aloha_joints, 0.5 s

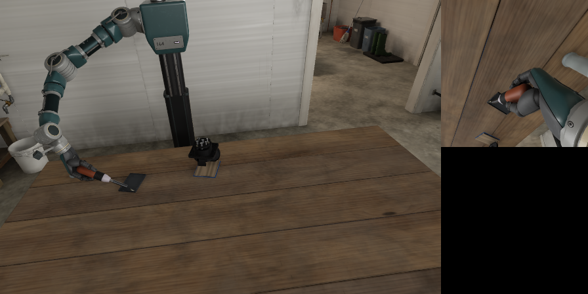R joints 47 57 -76 59 112 -57 86, 526 -344 90, 18 87 -46, -9 -45 -89, 26, tips 15 24 124, 24 65 125, 6 65 125, -10 43 56, -22 42 51. Torso joints 834. Base. Camera 1442 115 761, -83 6 -56, 12 99 -6
[0.827, 1.002, -1.330, 1.025, 1.955, -0.996, 1.504, 0.27, 0.015, 0.024, 0.124, 0.024, 0.065, 0.125, 0.006, 0.065, 0.125, -0.010, 0.043, 0.056, -0.022, 0.042, 0.051, 0.834, 0.000, 0.000, 0.000]

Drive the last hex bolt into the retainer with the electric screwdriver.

[0.544, 1.124, -1.227, 1.222, 2.193, -0.676, 1.560, 0.12, 0.018, 0.056, 0.113, 0.021, 0.049, 0.119, 0.006, 0.048, 0.118, -0.010, 0.043, 0.056, -0.021, 0.041, 0.051, 0.834, 0.000, 0.000, 0.000]
